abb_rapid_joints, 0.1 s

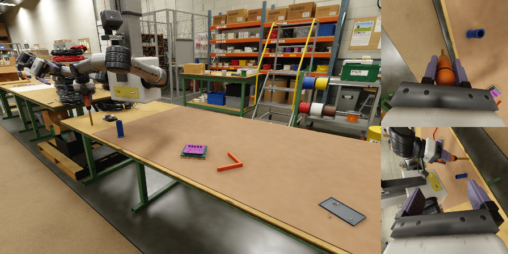R joints 115 79 -97 116 -24 77 5, 367 -281 425, -20 84 -50, 44 -38 -82, 92. L joints 109 13 -95 117 -64 65 -31, 319 -76 298, -20 -23 -95, -76 65 0, 31. Torso joints 288. Base. Camera 1072 981 537, -83 -44 -35, -46 89 -2
T_ROB_R: MoveAbsJ [115.4,79.1,-97.2,115.9,-23.7,76.7,5.0], vmax, fine, tool0;
T_ROB_R: g_MoveTo 92.2;
T_ROB_L: MoveAbsJ [109.1,12.7,-95.1,117.2,-64.2,65.4,-30.5], vmax, fine, tool0;
T_ROB_L: g_MoveTo 31.1;
Set_torso [287.6];
Set_base [0.0,0.0,0.0];

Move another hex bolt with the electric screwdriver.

T_ROB_R: MoveAbsJ [115.5,79.4,-97.2,116.4,-23.7,76.6,5.2], vmax, fine, tool0;
T_ROB_L: MoveAbsJ [109.1,12.7,-95.0,117.6,-64.2,65.2,-30.2], vmax, fine, tool0;
T_ROB_L: g_MoveTo 0.1;
Set_base [21.6,-4.7,0.2];
